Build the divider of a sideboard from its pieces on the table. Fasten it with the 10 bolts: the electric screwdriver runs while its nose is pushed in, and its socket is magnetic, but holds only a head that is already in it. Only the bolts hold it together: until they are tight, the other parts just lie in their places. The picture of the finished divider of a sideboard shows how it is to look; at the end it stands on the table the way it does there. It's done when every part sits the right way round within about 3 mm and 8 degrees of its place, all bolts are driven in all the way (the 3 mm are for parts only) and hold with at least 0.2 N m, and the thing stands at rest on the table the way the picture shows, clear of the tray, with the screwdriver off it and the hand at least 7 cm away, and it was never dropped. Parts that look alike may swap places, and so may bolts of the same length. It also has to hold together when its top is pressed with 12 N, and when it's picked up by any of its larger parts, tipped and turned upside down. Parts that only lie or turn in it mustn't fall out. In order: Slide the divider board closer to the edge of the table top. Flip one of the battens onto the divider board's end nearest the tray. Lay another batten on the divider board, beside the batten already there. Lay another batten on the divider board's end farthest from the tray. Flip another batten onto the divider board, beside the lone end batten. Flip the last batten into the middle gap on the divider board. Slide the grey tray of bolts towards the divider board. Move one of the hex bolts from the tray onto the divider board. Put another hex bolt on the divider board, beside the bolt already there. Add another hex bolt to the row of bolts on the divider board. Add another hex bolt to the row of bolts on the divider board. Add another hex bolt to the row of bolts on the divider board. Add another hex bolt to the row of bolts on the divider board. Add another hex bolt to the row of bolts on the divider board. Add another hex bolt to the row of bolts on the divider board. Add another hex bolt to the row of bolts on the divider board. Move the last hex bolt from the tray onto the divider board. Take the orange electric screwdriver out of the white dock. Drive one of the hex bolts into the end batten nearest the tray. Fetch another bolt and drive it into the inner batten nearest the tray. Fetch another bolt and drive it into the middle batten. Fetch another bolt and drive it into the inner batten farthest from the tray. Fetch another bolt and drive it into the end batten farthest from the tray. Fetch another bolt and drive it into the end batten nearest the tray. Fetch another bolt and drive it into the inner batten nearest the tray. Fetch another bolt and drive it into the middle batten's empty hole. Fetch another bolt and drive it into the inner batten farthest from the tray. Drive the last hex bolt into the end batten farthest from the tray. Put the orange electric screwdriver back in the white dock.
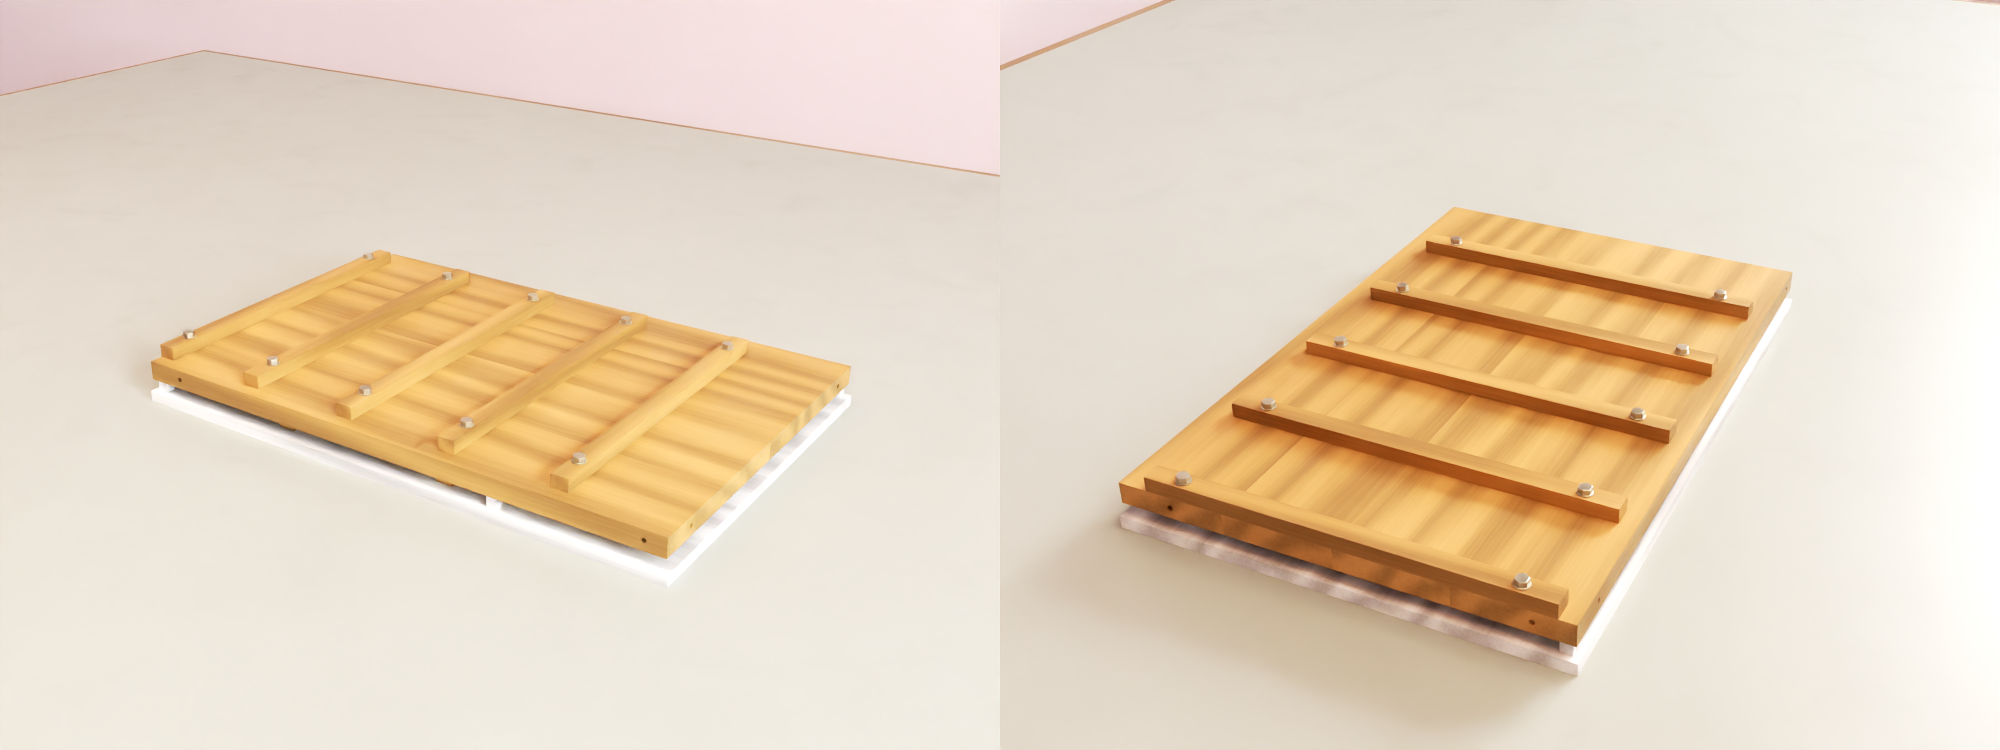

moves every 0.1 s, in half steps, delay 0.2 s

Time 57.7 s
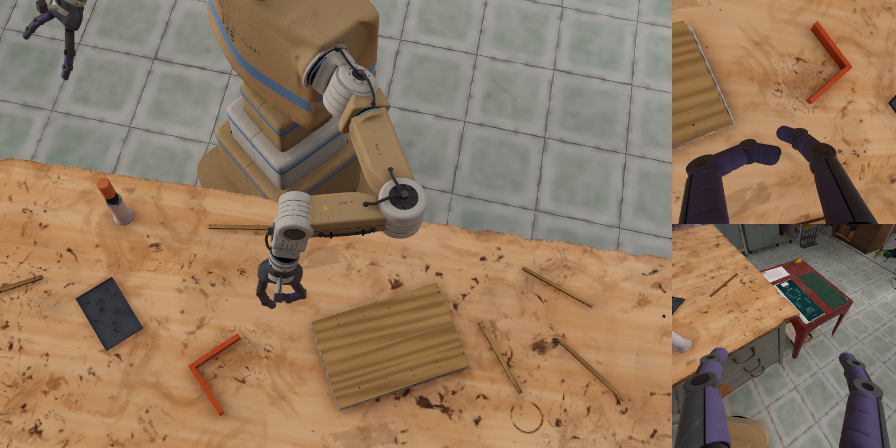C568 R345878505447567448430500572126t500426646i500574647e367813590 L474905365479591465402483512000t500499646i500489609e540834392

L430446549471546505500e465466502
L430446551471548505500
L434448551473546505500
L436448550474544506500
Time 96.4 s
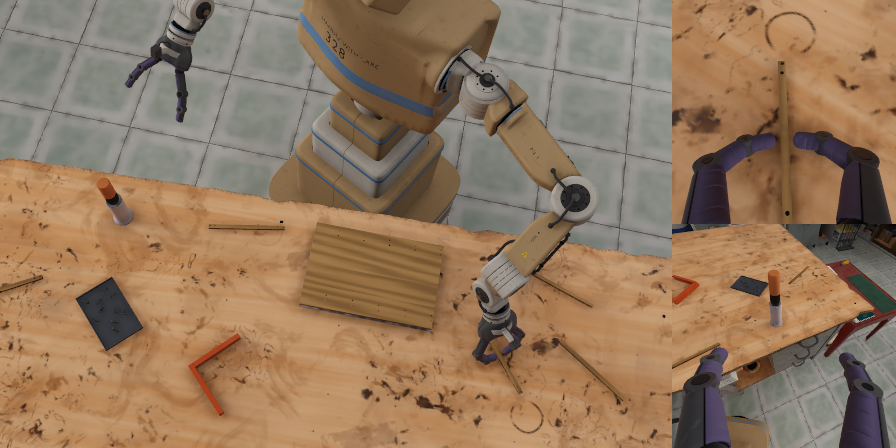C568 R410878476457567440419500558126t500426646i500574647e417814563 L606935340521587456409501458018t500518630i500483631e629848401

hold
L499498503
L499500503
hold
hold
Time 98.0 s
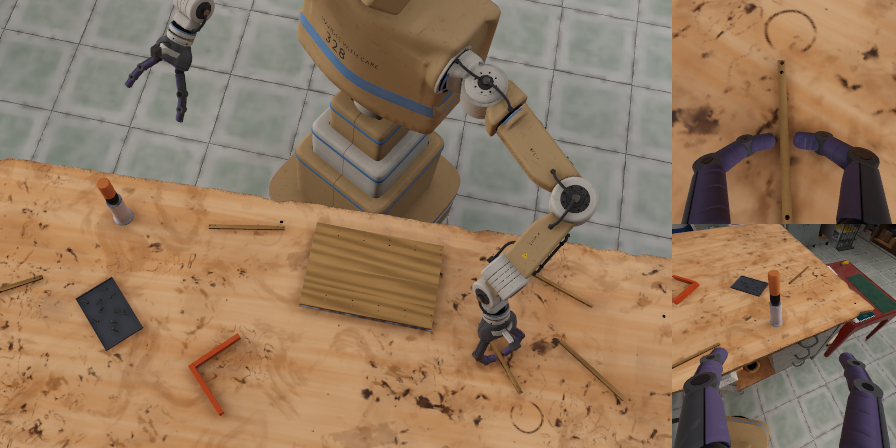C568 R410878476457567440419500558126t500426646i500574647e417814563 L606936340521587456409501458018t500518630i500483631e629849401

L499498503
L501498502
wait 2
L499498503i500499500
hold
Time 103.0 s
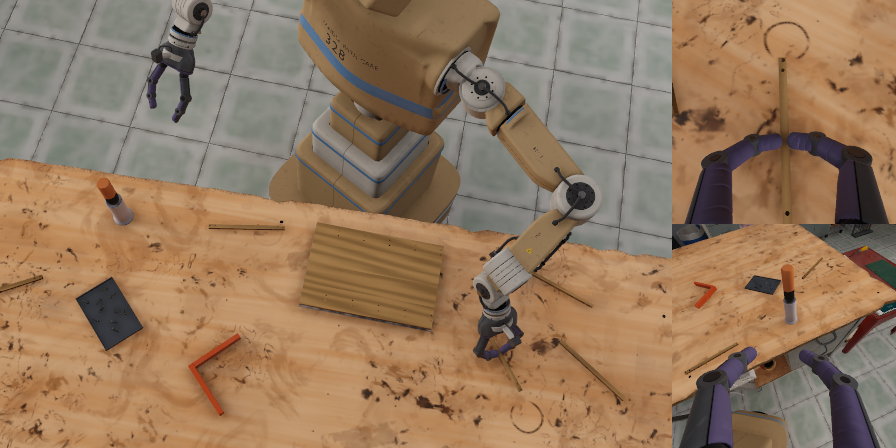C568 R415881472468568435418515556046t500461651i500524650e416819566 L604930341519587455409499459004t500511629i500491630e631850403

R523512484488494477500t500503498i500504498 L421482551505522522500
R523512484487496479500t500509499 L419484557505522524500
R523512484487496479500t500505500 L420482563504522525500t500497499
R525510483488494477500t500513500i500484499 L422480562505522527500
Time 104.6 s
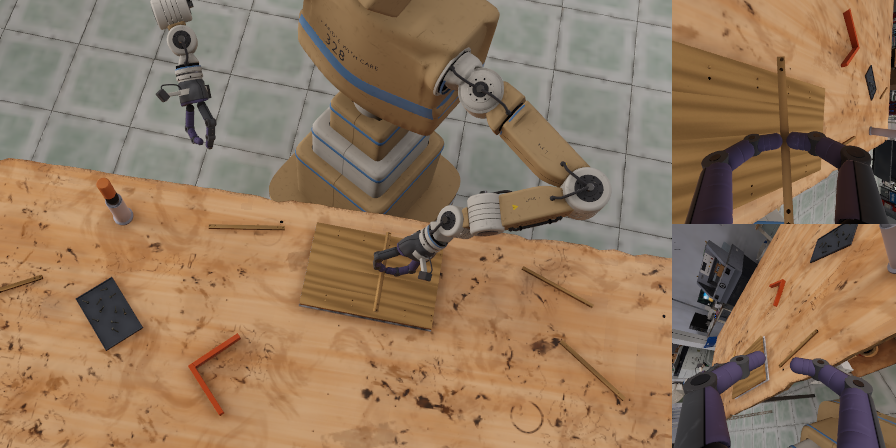C568 R437891452520547414445578530030t500467641i500514629e410840565 L534914387436575482423436508003t500511630i500491630e634850405

R527514482488496477500t500512495i500490494 L417488553507516532500
R527510482488496477500t500493500i500518511 L417486553509516531500
R527510482488496477500t500496494i500522513 L418486555509516531500
R526512480486496478500 L416486556507514532500e445548481
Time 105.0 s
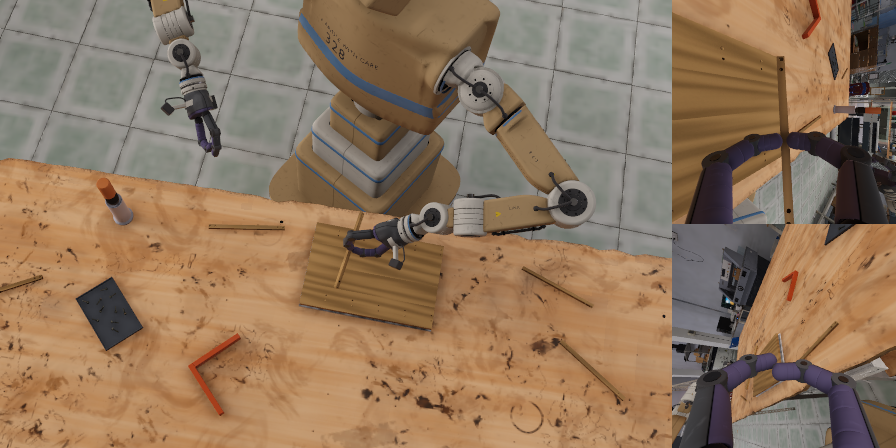C568 R442894448529536411458588522000t500485636i500496618e410846561 L516911399420559494440421512003t500511630i500491630e628855401

R526514480487496479500 L414484557507512532500
R527514478489496479500i500504501 L414484557510510533500
R527516478489496479500 L420484558510508533500
R527514478489496479500 L418486559510508533500
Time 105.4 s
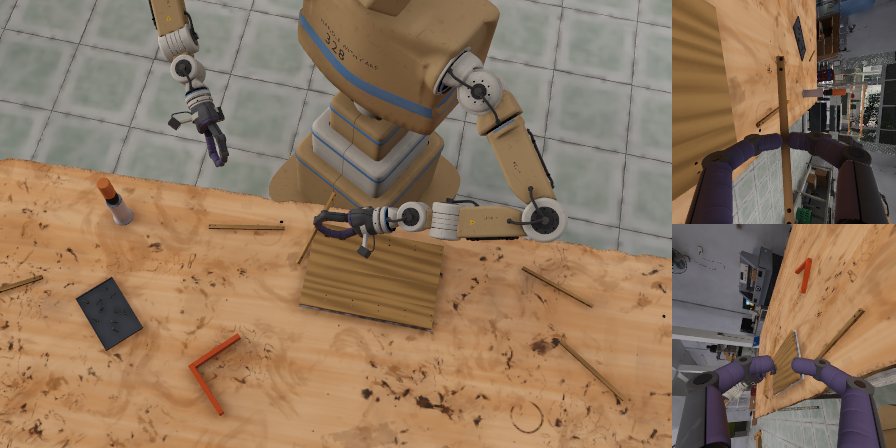C568 R448897443537522410473596513018t500481630i500516630e410855555 L497907411408540507461409512003t500511630i500491630e616866397

R525512478489496479500 L415486558509508531500
R524510481489496479500 L422488553508506529500
R521508485491496482500 L435492544509504527500
R518506491494498488500 L454496532505504520500
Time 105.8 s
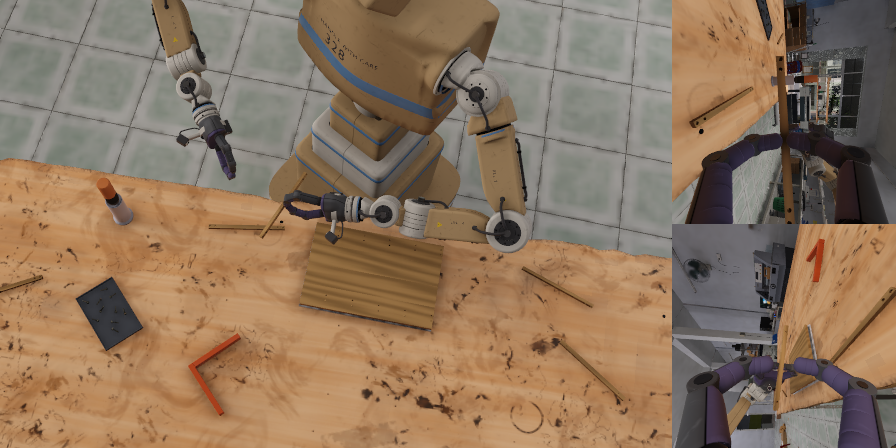C568 R454900437543509410489599505020t500481630i500518630e412864548 L478904424403516516484401506003t500511630i500491630e601880399

R513504495495500491500 L472494521505502513500
L488494511
L496498504501500502500
hold
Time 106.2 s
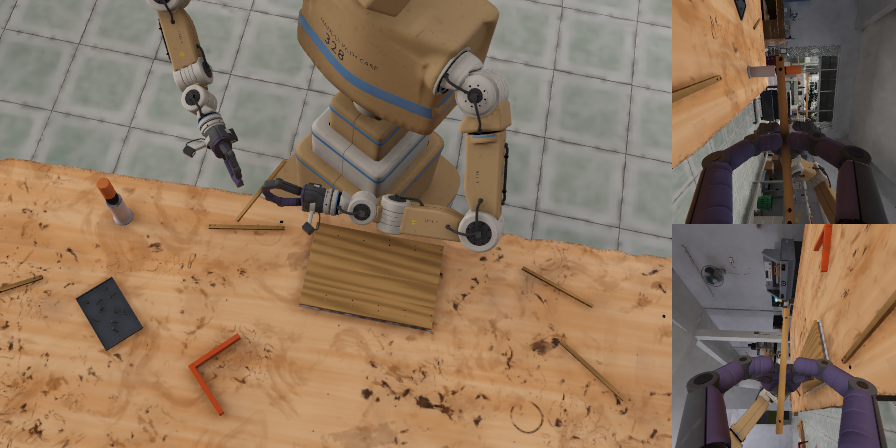C568 R457902435545500411500600500020t500481630i500518630e415871545 L467902431402501520499400501003t500511630i500491630e591889403

hold
hold
R503498501 B500500501
B500501507
B500502517
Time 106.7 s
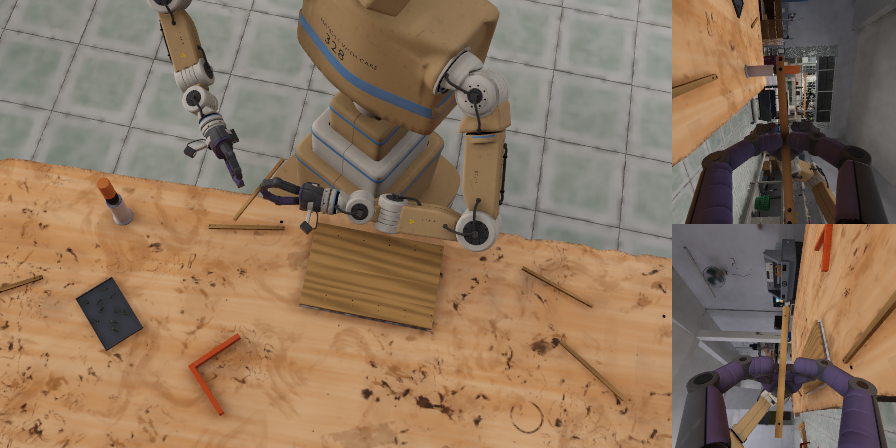C568 R457902435545499411500600499020t500481630i500518630e415871544 L467902431402500520500400501003t500511630i500491630e590890404

B500503529
B499504540
B499506550
R503496501 B499507559
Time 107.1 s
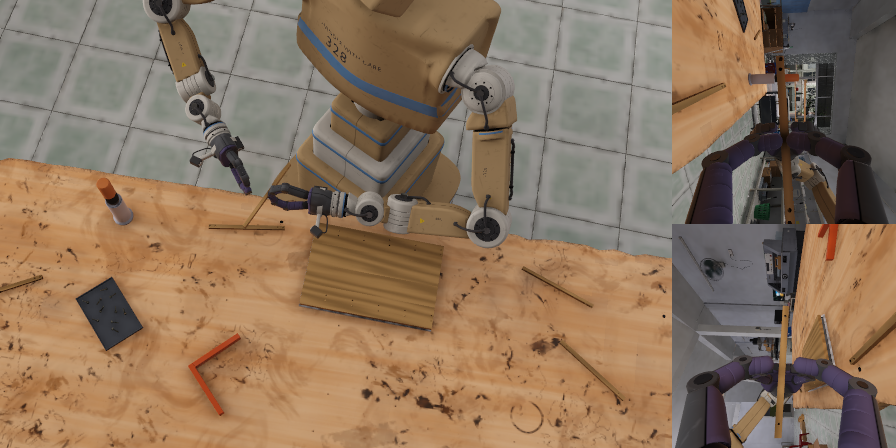C568 R465902428552499415500600499020t500481630i500518630e414871533 L474902425401500512500400501003t500511630i500491630e600890407

B499507566
B499508573
B499508575
B499508577
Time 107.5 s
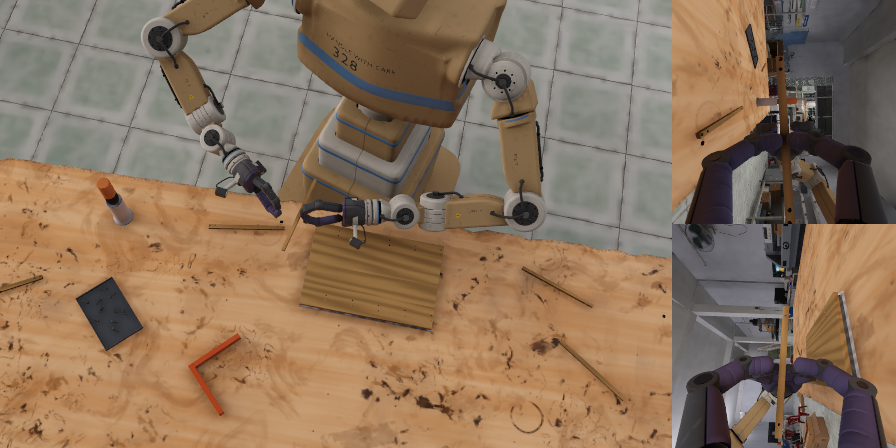C568 R483902415566499425500600499020t500481630i500518630e414871514 L493902414400500495500400501003t500511630i500491630e616890416

B499508579
B499509578
B499508572
B499507566
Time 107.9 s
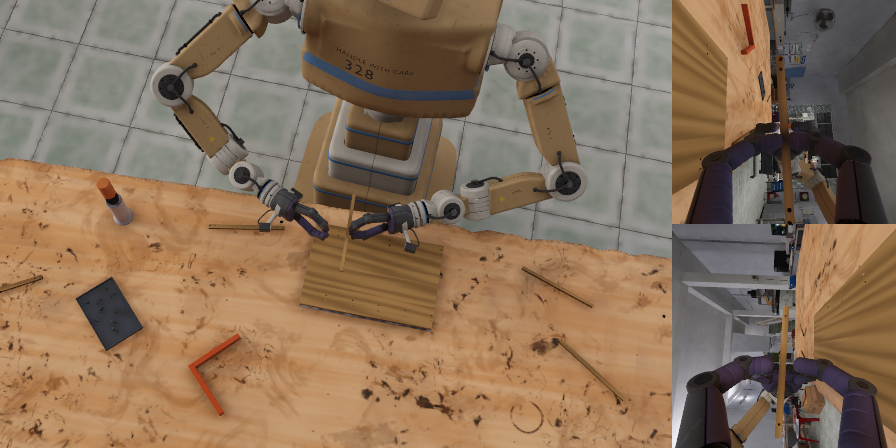C568 R511902402582499442500600499020t500481630i500518630e420871483 L521902404404500471499400501003t500511630i500491630e640890434

B499506559
B500506553
B500505543
B499504532
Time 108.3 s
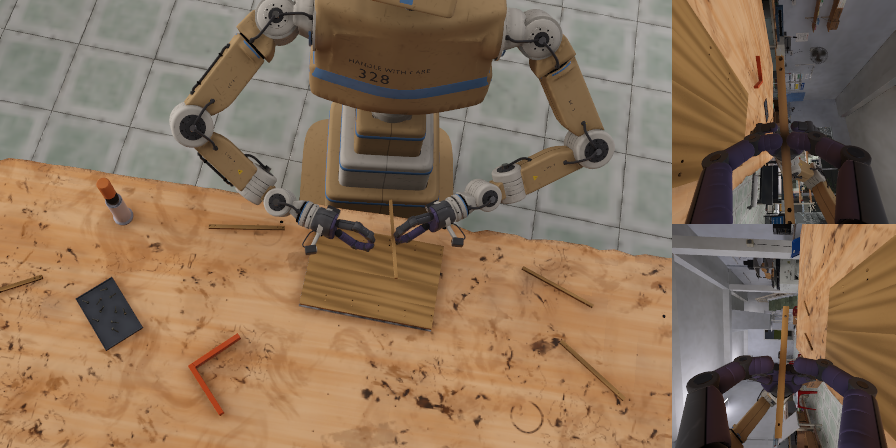C568 R536902397591499459500600499020t500481630i500518630e432871457 L545902400412500453499400501003t500511630i500491630e657890454

L499496503 B500502521
B500501509
hold
hold
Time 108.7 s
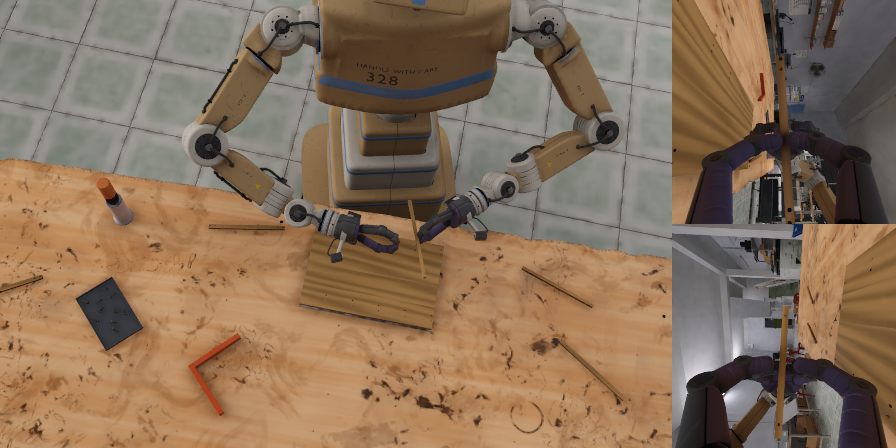C568 R547902396594499467500600499020t500481630i500518630e440871446 L556902400416500446499400501003t500511630i500491630e664890466

hold
hold
hold
hold
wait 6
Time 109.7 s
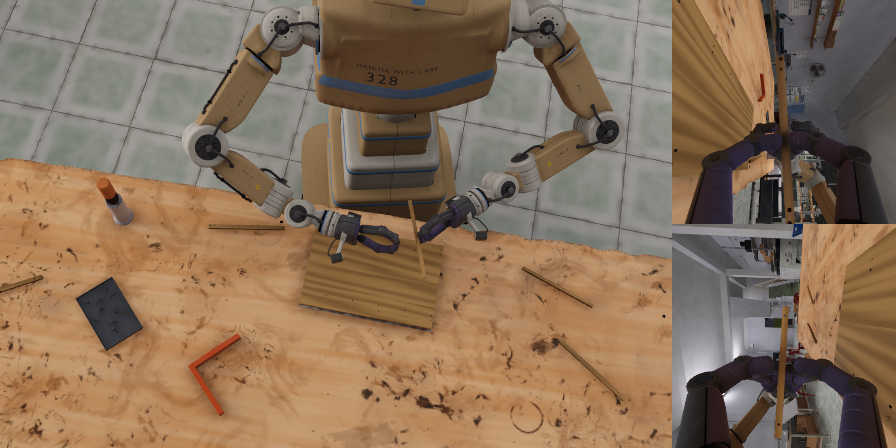C568 R547902396594499467500600499020t500481630i500518630e440871445 L556902400416500446499400501003t500511630i500491630e664890466

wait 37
R501496502500498500500
R503496501500496500500
R506496499500490500500
R511496499500482500500
R514496497502474499500
R520496495502468499500
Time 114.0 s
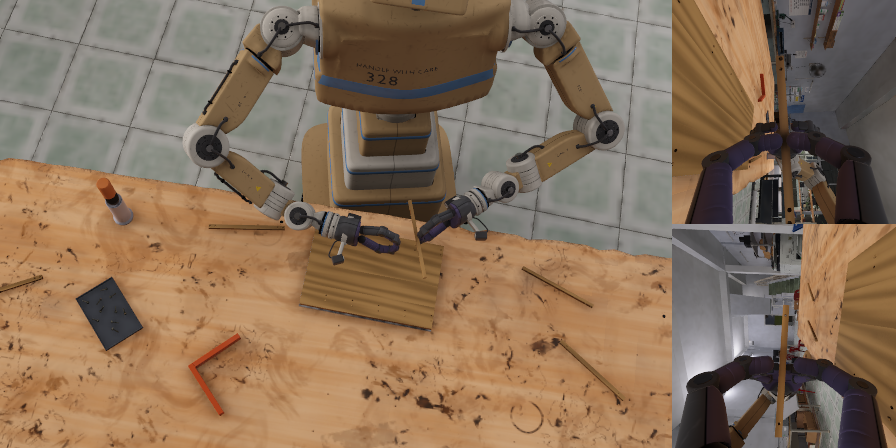C568 R547902396596499471501600499020t500481630i500518630e441871444 L556902400416500446499400501003t500511630i500491630e664890466

R521498492502468499500
R521498492500468500500
R521498496500470500500
R520496499503476501500
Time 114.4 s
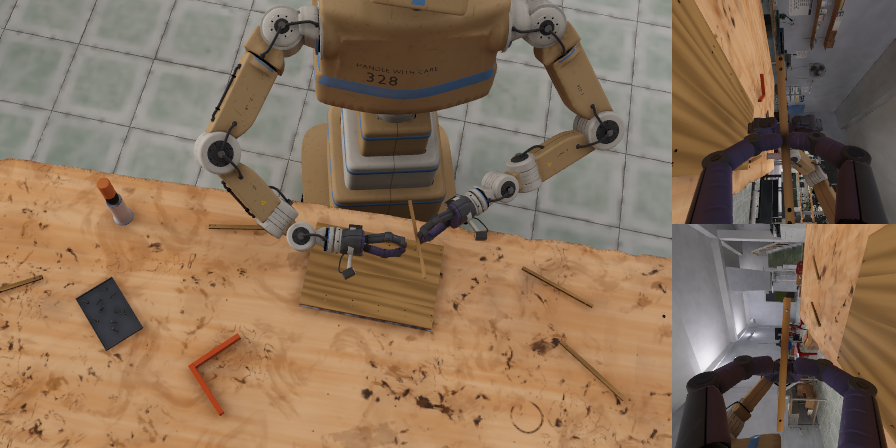C568 R551902395600499492501600501020t500481630i500518630e448871440 L556902400416500446499400501003t500511630i500491630e664890466

R521496501503482501500
R521496503500490500500
R520496503
R514498506
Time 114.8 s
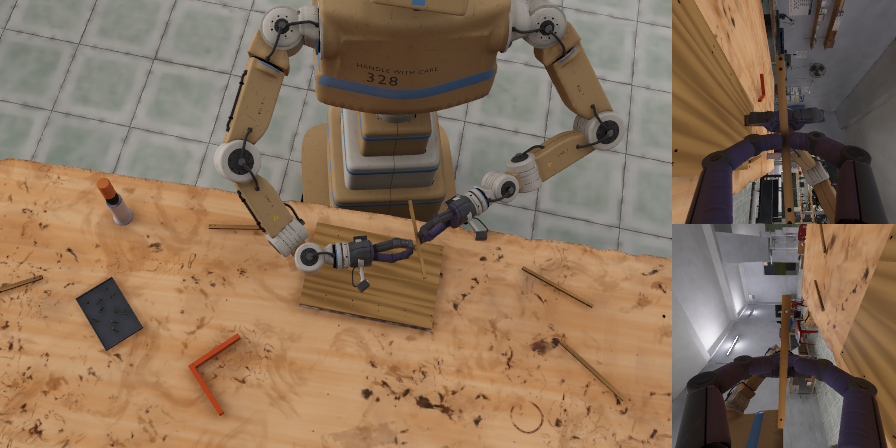C568 R556902394599499512501600502020t500481630i500518630e460873435 L556902400416500446499400501003t500511630i500491630e664890466

R512498505
R508498503
hold
R501498502
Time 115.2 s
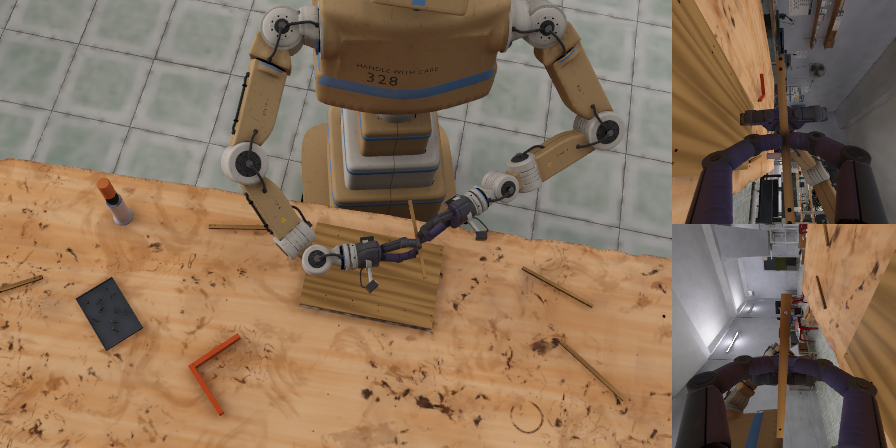C568 R559902395599499512501600502020t500481630i500518630e462873435 L556902400416500446499400501003t500511630i500491630e664890466

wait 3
Rt500503500i500498500
Rt500502500i500498499
Rt500503499i500495498
Rt500503499
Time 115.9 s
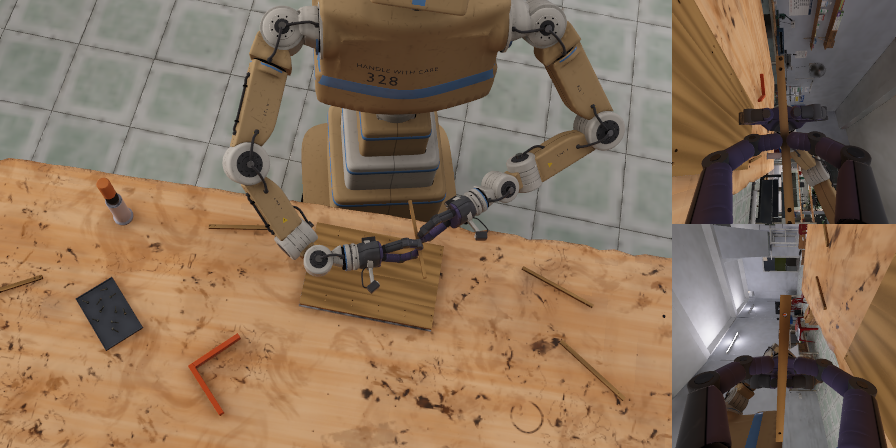C568 R560902395599499512501600502018t500483630i500517630e462873435 L556902400416500446499400501003t500511630i500491630e664890466

hold
Ri500498500
Rt500501500
Rt500501500i500498500
Rt500502500i500498500
